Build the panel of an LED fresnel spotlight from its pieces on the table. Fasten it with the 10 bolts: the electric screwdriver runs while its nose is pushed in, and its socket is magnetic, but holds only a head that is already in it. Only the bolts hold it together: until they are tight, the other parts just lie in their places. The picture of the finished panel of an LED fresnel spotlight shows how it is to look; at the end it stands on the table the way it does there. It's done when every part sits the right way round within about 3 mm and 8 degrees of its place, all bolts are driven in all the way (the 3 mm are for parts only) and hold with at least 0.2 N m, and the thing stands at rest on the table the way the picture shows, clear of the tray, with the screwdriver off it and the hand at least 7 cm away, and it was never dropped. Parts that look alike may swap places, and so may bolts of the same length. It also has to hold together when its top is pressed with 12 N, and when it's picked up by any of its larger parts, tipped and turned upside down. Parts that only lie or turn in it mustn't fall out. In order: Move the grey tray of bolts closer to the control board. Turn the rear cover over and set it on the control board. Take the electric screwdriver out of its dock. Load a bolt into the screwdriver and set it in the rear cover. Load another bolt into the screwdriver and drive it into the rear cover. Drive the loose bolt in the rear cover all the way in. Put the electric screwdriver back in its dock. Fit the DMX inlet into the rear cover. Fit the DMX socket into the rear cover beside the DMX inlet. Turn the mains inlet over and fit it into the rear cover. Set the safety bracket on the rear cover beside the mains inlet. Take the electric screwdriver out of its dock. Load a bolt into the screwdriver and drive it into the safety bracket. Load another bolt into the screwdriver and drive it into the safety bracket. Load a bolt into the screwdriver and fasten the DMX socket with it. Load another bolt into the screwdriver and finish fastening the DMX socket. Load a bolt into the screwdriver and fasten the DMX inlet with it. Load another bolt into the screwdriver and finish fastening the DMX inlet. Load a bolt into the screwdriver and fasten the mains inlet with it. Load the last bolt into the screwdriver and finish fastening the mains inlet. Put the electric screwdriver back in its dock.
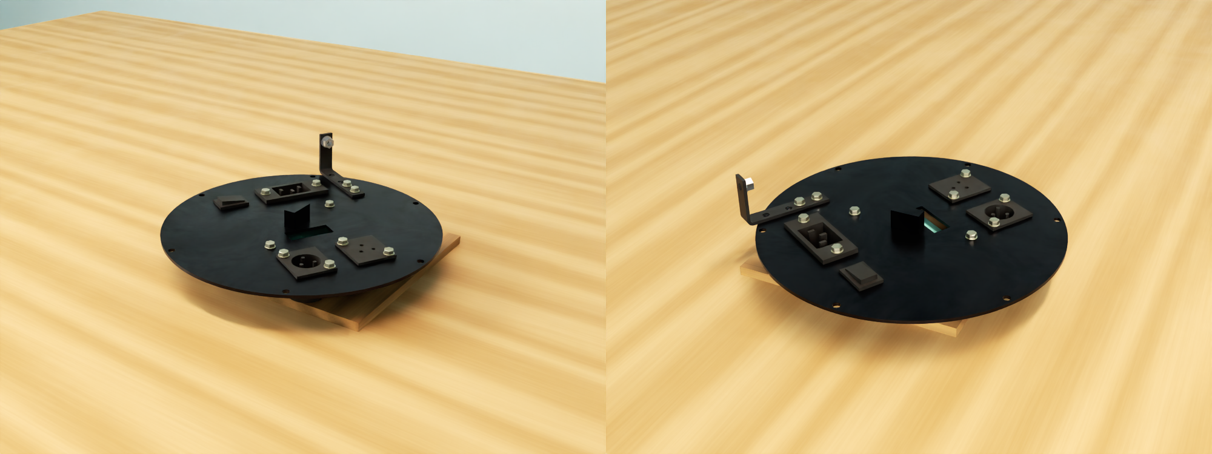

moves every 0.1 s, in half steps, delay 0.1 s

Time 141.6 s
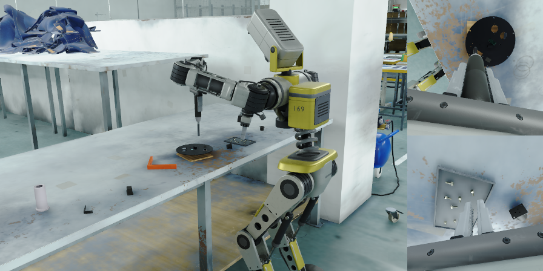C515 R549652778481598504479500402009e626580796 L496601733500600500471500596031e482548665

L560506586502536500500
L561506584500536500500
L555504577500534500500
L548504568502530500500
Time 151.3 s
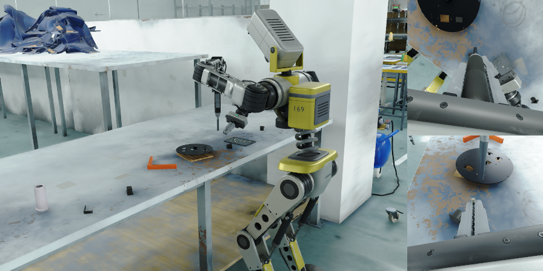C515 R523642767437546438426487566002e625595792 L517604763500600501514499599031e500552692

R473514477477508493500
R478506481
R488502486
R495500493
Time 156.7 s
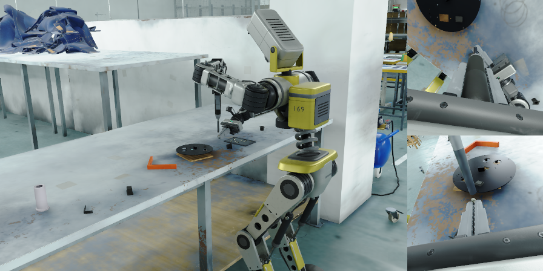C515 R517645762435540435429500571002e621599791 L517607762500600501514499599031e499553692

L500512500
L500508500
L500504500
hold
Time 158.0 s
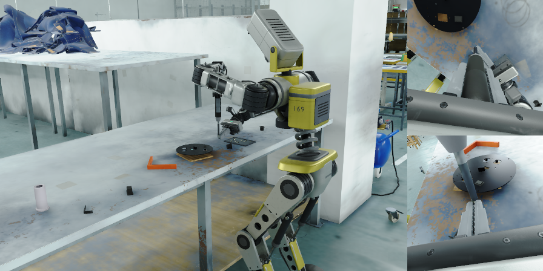C515 R517645762435540435429500571002e621599791 L518610762500600501514499599031e499554692

L505502495
hold
L498500498
L496500498
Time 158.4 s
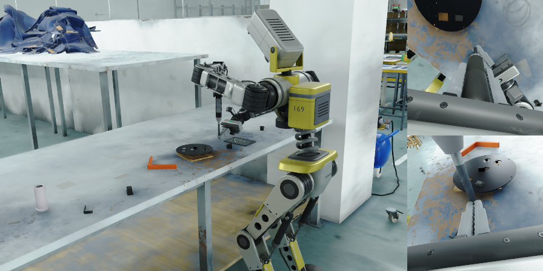C515 R517645762435539435429500571002e621599791 L518610762500600501514499599031e498554691

L496500500
L496500502
L497500506
L499500506
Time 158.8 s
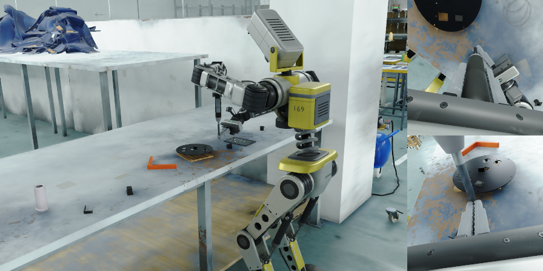C515 R517645762435539435429500571002e621599791 L517610762501600501514499599031e498555691

R502498500500500500500 L504500504
L504500502
L504500500502506502500
L504500498502542500500
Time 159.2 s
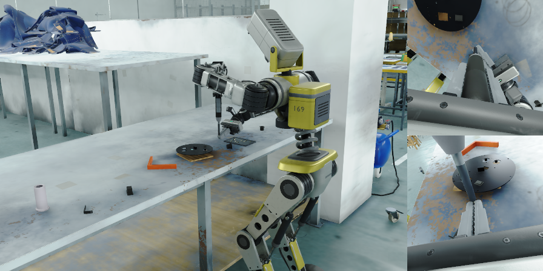C515 R517645763435540435430500571002e621599791 L518610762500600500515500599031e499555692

L503500494502586500500
L499500494500608498500
L495500495500614498500
L494502499500614500500
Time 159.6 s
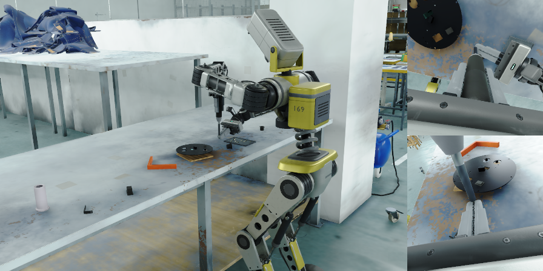C515 R517645762435540435429500571002e621599791 L518610761500600501578499563031e498556692

L494500501500606500500
L498500502500534500500
L502500500500444502500
L504500500500396502500
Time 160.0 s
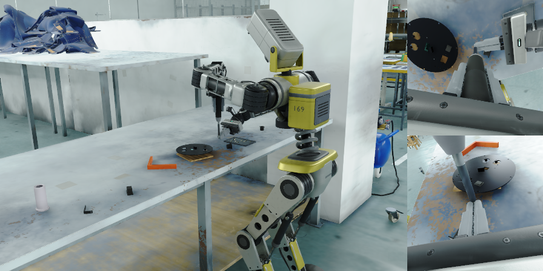C515 R517645762435540435429500571001e621599791 L517610762501600500594499534031e498557692

L504500502500384500500
R500500500 L502500502500386500500
L502498502500392500500e506484501
L502498502500426500500
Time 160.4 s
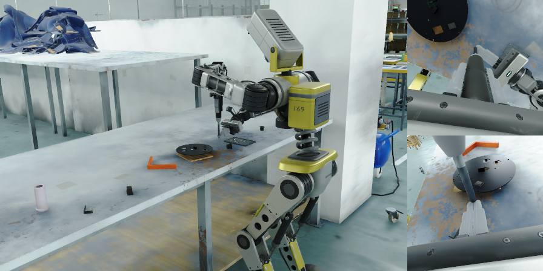C515 R517644762435540435429500571000e621599791 L518610762500600500537500593031e499556692

L502498500500470500500
hold
L500498500
hold
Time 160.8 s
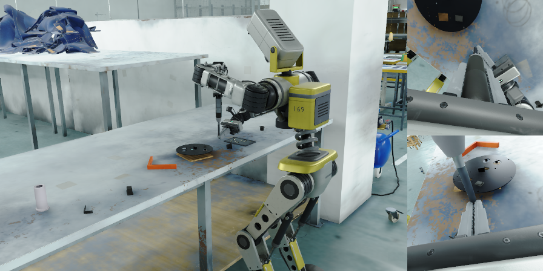C515 R517644762435539435429500571002e621599791 L518610762500600500514500599031e499554692

hold
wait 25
R500500500500500500514
R500500500500500500512
hold
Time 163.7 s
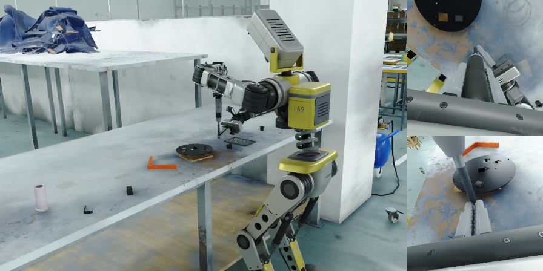C515 R517644762435539435429500571015e621599791 L518610762500600500515500599031e499554692

hold
L500496498
L498492496
R498500498 L493484491
R496496498 L480480480
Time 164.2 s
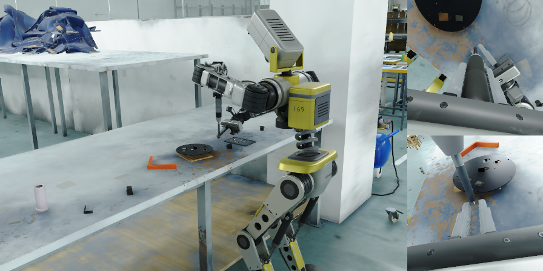C515 R517644762435539435429500571014e621599791 L518610762500600500515500599031e499554692

R491488493502498498486 L464478464
R480476484507496495500 L448478447
R465464472509494493500 L437480434500500498500
R450454462513490491500 L432482425
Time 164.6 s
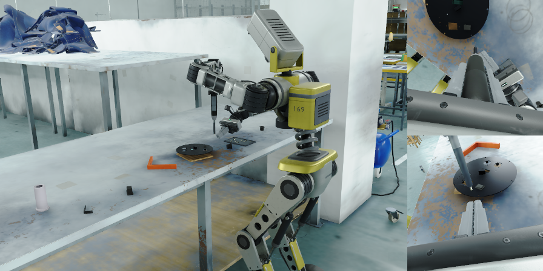C515 R514641760437543435428500569000e616596792 L509605752500600501515499599031e489551680

R441454453515488490500e423448507 L433488424498500498500
R434464446518488488500 L441500435
R432482446518486486500 L452514448
R432508448516486486500 L468532466
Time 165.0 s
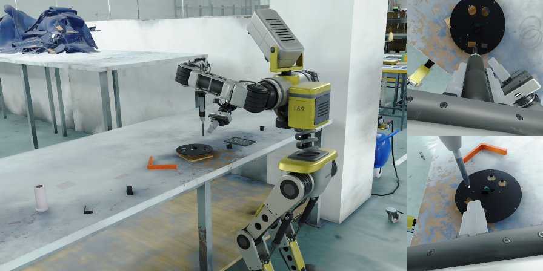C515 R502633751446554435423498564000e602588793 L496603739502600501514499599031e482550668

R433528450516486488500 L482542482
R437540450516486488500 L493544493
R445548457513488489500 L498538498
R459550469511492493500 L500526500
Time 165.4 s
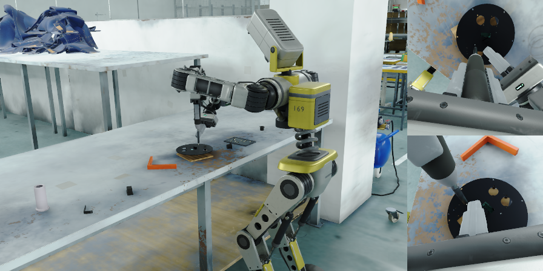C515 R486639738461567437415500553000e576586780 L491613734501600500515500599031e479556663

R476546481507496495500 L502514500
R487532490
R494520497502500500500 L500498500
R500512500
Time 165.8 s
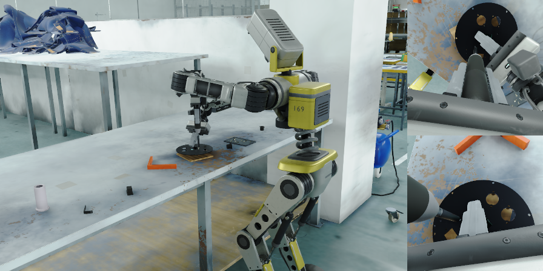C515 R481647735465571439414501551000e570589775 L491616734501600500515500599031e478557663

R502506500
R500502500
hold
hold
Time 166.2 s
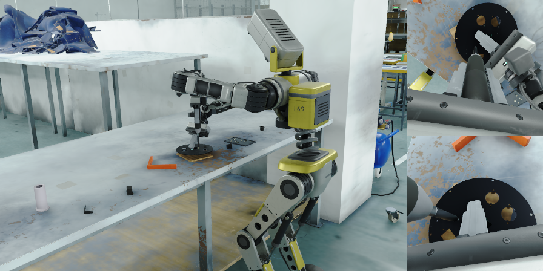C515 R481649735465571439414500551000e570590774 L491616734501600500515500599031e478557663

hold
hold
hold
hold
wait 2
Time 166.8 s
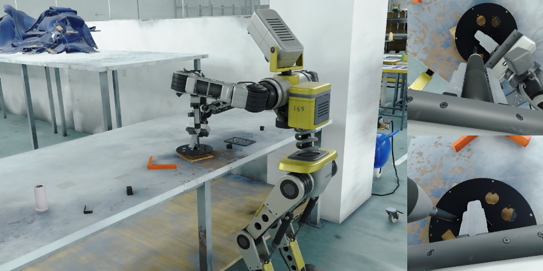C515 R481649735465571439414500551000e570590775 L491616734501600500515500599031e478557663

hold
hold
hold
hold
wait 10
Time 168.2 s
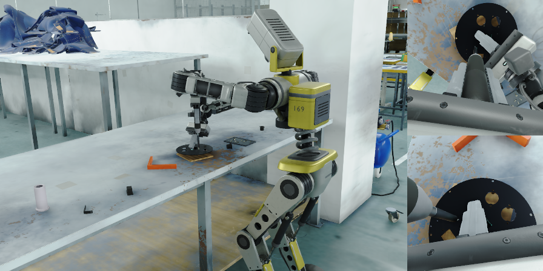C515 R481649735465571439414500551000e570590775 L491616734501600500515500599031e478557663

hold
hold
hold
hold
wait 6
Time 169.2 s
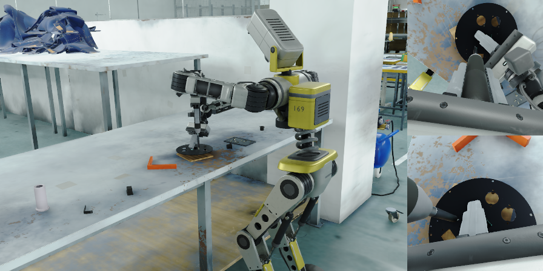C515 R481649735465571439414500551000e570590775 L491616734501600500515500599031e478557663

hold
hold
hold
hold
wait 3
